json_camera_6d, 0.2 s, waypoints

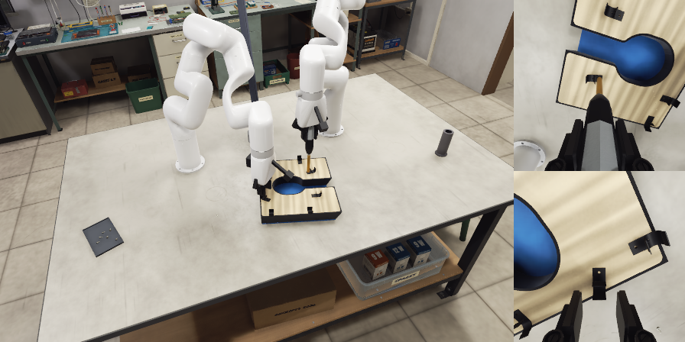R 25 53 1218, 5 77 64, -48 58 -66, 34. L 186 -134 1240, 6 76 65, -95 25 -21, 31. Camera 923, -6 -77 -64
{"right": {"position": [0.025, 0.053, 1.218], "rotation": [0.876, 0.272, -0.399, -0.480, 0.582, -0.656], "gripper": 0.034}, "left": {"position": [0.186, -0.134, 1.240], "rotation": [0.322, 0.604, -0.729, -0.945, 0.251, -0.209], "gripper": 0.031}}

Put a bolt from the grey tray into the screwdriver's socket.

{"right": {"position": [0.025, 0.053, 1.218], "rotation": [0.875, 0.272, -0.399, -0.480, 0.582, -0.656], "gripper": 0.034}, "left": {"position": [0.187, -0.132, 1.244], "rotation": [0.318, 0.609, -0.726, -0.946, 0.251, -0.204], "gripper": 0.000}}
